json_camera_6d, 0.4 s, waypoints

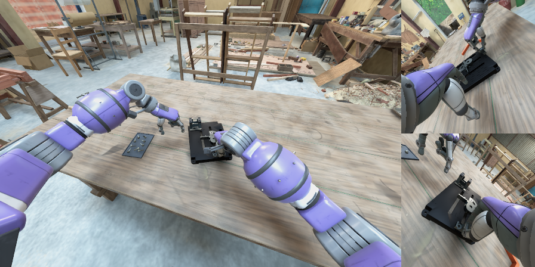R 78 77 556, 4 69 72, -11 -72 69, 1, tips 16 35 124, 16 56 126, 7 45 63, -10 43 56. L -125 -10 600, 3 69 72, -99 11 -6, 51, tips 15 -2 125, 15 -91 125, 7 -44 75, -10 -40 66. Base. Head 18 45. Camera 509, 0 -71 -71
{"right": {"position": [0.078, 0.077, 0.556], "rotation": [-0.994, 0.103, -0.045, -0.105, -0.716, 0.690], "gripper": 0.001, "thumb": [0.016, 0.035, 0.124], "index": [0.016, 0.056, 0.126], "middle": [0.007, 0.045, 0.063], "ring": [-0.010, 0.043, 0.056]}, "left": {"position": [-0.125, -0.010, 0.600], "rotation": [0.122, 0.717, -0.687, -0.992, 0.107, -0.064], "gripper": 0.051, "thumb": [0.015, -0.002, 0.125], "index": [0.015, -0.091, 0.125], "middle": [0.007, -0.044, 0.075], "ring": [-0.010, -0.040, 0.066]}, "base": [0.000, 0.000, 0.000], "head": [0.308, 0.786]}

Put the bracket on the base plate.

{"right": {"position": [0.073, 0.079, 0.564], "rotation": [-0.993, 0.097, -0.064, -0.114, -0.716, 0.688], "gripper": 0.000, "thumb": [0.017, 0.046, 0.120], "index": [0.018, 0.045, 0.122], "middle": [0.007, 0.045, 0.063], "ring": [-0.010, 0.043, 0.056]}, "left": {"position": [-0.125, -0.010, 0.600], "rotation": [0.122, 0.717, -0.687, -0.992, 0.107, -0.064], "gripper": 0.051, "thumb": [0.015, -0.002, 0.125], "index": [0.015, -0.091, 0.125], "middle": [0.007, -0.044, 0.075], "ring": [-0.010, -0.040, 0.066]}, "base": [0.000, 0.000, 0.000], "head": [0.308, 0.786]}
